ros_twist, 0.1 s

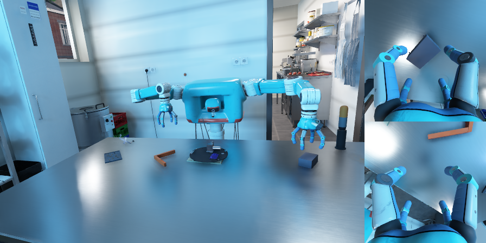R 427 -222 161, 0 0 -100, -6 -100 0, 98, tips 0 -56 123, 56 0 123, 0 55 123, -56 0 123. L 570 513 97, 0 -1 -100, 86 -51 0, 94, tips 0 55 123, 53 0 123, 0 -53 123, -53 0 123. Base. Camera 1599 291 483, -91 -32 -24, -31 95 -9

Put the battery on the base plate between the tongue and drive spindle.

right_twist: {linear: {x: -0.021, y: -0.132, z: 0.023}, angular: {x: 0.00, y: 0.00, z: 0.00}}
right_gripper: {position: 0.098}
right_thumb: {thumb_x: 0.000, thumb_y: 0.000, thumb_z: 0.000}
right_index: {index_x: 0.000, index_y: 0.000, index_z: 0.000}
right_middle: {middle_x: 0.000, middle_y: 0.000, middle_z: 0.000}
right_ring: {ring_x: 0.000, ring_y: 0.000, ring_z: 0.000}
left_twist: {linear: {x: 0.001, y: 0.022, z: -0.111}, angular: {x: 0.01, y: 0.01, z: 0.06}}
left_gripper: {position: 0.105}
left_thumb: {thumb_x: 0.000, thumb_y: 0.000, thumb_z: 0.000}
left_index: {index_x: 0.011, index_y: 0.000, index_z: 0.000}
left_middle: {middle_x: 0.000, middle_y: -0.012, middle_z: 0.000}
left_ring: {ring_x: -0.012, ring_y: 0.000, ring_z: 0.000}
cmd_vel: {linear: {x: 0.000, y: 0.000}, angular: {z: 0.00}}
